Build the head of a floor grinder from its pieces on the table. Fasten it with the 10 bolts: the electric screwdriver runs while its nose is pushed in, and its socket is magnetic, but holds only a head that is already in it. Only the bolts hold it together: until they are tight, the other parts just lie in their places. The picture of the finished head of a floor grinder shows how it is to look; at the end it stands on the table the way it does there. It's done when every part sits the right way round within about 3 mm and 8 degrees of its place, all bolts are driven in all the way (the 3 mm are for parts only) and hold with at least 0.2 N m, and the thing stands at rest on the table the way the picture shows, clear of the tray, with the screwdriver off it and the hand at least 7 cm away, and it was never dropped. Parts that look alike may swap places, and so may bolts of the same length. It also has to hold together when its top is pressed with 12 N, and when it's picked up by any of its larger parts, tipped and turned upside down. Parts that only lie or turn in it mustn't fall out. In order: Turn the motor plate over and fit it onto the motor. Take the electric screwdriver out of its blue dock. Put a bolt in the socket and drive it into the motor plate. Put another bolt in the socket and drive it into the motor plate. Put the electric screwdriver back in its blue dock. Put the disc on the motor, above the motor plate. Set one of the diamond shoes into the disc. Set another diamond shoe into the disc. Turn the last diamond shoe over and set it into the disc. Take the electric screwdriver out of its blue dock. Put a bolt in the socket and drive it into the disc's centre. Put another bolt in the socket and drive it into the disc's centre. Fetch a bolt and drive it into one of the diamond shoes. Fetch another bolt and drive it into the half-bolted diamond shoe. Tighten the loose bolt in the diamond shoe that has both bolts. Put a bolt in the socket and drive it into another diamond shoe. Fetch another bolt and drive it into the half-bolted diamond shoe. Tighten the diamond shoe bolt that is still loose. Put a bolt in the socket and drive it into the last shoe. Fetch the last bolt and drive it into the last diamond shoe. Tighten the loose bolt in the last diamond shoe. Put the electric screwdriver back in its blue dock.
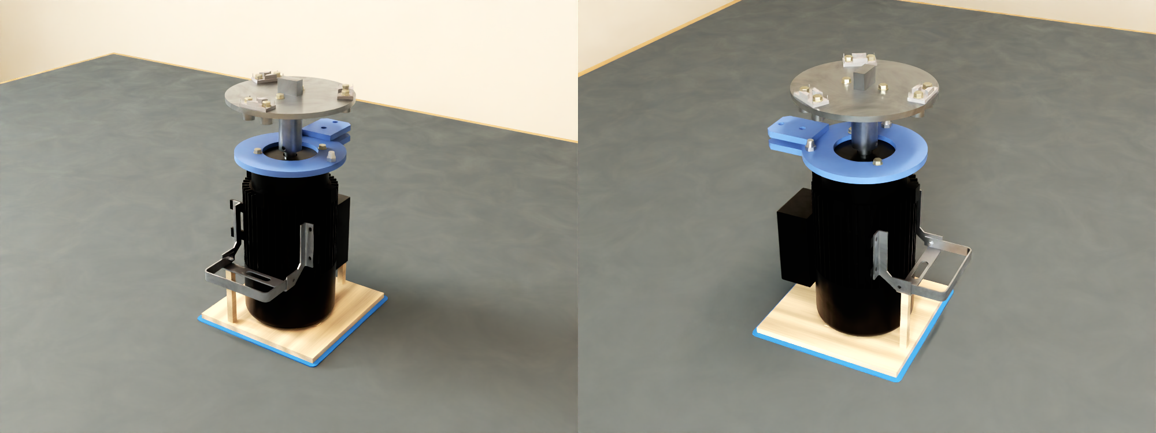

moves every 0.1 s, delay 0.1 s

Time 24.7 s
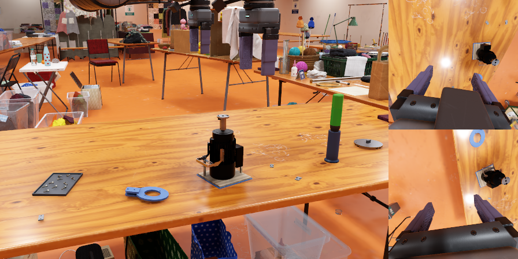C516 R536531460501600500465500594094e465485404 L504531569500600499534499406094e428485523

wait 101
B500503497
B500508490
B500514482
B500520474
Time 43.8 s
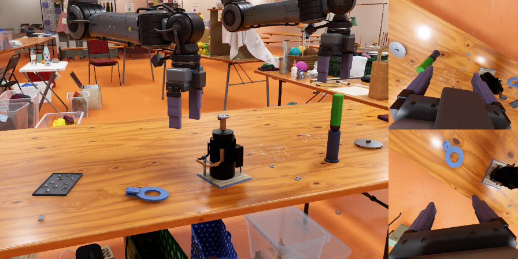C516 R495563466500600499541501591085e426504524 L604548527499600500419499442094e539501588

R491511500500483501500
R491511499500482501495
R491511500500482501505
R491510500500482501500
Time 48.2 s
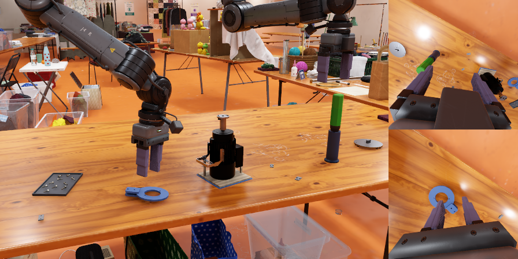C516 R470599478489599495453491412042e409492487 L604548527499600500419499442094e539502588

R497521508
R496525506
R497521504
R499513501
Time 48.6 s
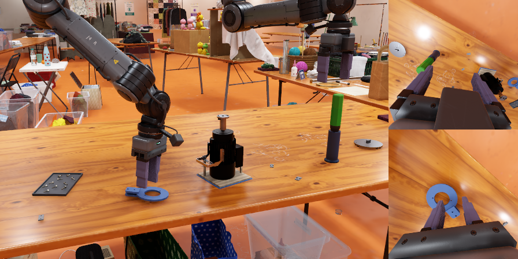C516 R469609481489599495459491409042e413493489 L604548527499600500419499442094e539502588

R499506499
hold
hold
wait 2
R500500500500499500500
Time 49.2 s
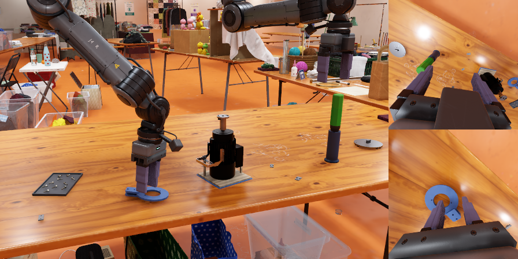C516 R469611481489599495459491409042e414493490 L604548527499600500419499442094e539502588

hold
hold
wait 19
R500503500
R500507500
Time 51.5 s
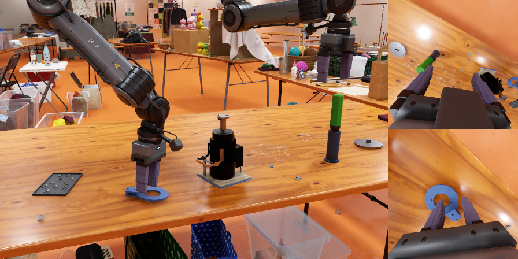C516 R469611481489599495459491409042e414493490 L604548527499600500419499442094e539502588

R500511500
R499512499
R499510499
R499508500499499500500
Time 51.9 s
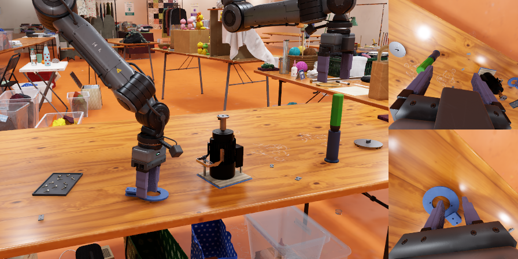C516 R468616481489599495459491409042e418494491 L604548527499600500419499442094e539502588

R499505500
R499503500
R500502499
R500502500
